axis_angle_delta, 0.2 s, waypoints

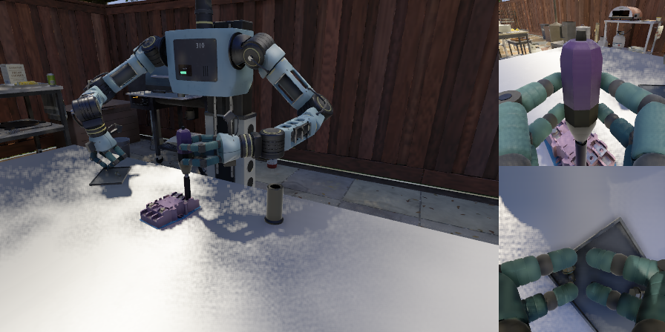R 391 -165 13, -26 -2 -96, -7 100 0, 6, tips 19 -11 109, 19 11 109, -19 12 109, -19 -11 109. L 474 254 160, 67 -74 -4, -74 -67 0, 27, tips 19 21 131, 19 -23 130, -19 -22 130, -19 21 131. Base. Camera 998 734 375, -82 -47 -34, -50 87 1

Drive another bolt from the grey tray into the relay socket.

right position: 0.0 0.0 0.0; rotation: 0.85 0.53 -0.04 0.1; gripper: 0.7; thumb: 0.0 0.0 0.0; index: 0.0 0.0 0.0; middle: 0.0 -0.1 0.0; ring: 0.0 0.0 0.0
left position: 0.0 0.0 -0.3; rotation: 0.38 0.05 -0.92 0.3; gripper: 1.2; thumb: -0.1 -2.6 -1.1; index: -0.1 3.8 -2.1; middle: -0.1 3.7 -2.0; ring: -0.1 -3.9 -2.3
base: 0.0 0.0 0.0
